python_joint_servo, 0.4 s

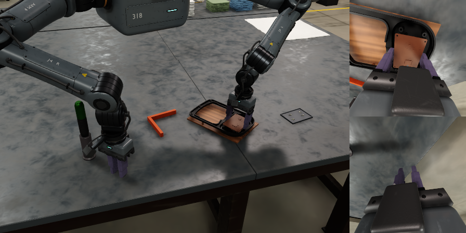R joints 79 57 -108 113 -67 -16 24, 381 -291 91, 0 0 -100, 86 51 0, 22. L joints 69 53 -110 118 -63 -23 -101, 297 246 36, -7 -2 -100, 94 33 -7, 71. Torso joints 456. Base. Camera 1064 -496 758, -71 42 -56, 50 86 0
right.servo_j([1.381, 0.992, -1.879, 1.974, -1.174, -0.271, 0.413])
right.gripper.move(0.022)
left.servo_j([1.208, 0.930, -1.924, 2.056, -1.094, -0.404, -1.755])
left.gripper.move(0.071)
torso.move(0.456)
base.move(0.000, 0.000, 0.000)

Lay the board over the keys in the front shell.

right.servo_j([1.381, 0.992, -1.880, 1.974, -1.173, -0.272, 0.413])
left.servo_j([1.200, 0.926, -1.926, 2.044, -1.083, -0.408, -1.766])
left.gripper.move(0.067)
